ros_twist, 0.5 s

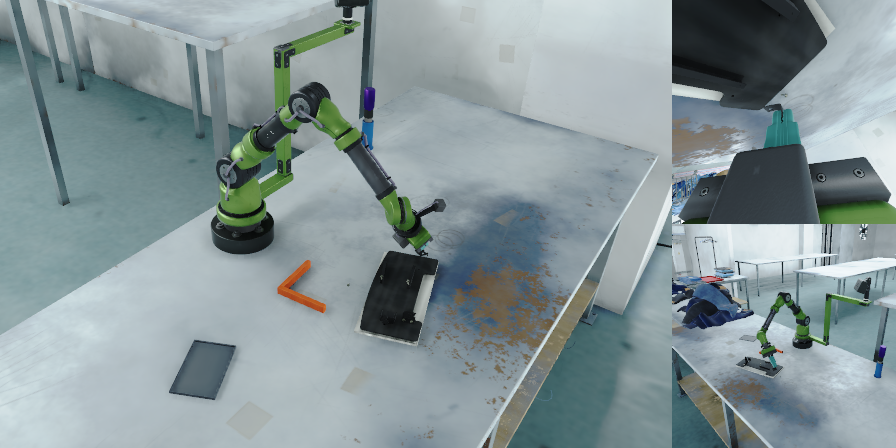R 445 184 67, 1 63 -78, -92 31 23, 1. Camera 996 -1009 1005, -47 68 -56, 81 58 3

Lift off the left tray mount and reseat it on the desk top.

twist: {linear: {x: -0.094, y: 0.055, z: 0.005}, angular: {x: -0.89, y: 1.07, z: -0.52}}
gripper: {position: 0.000}
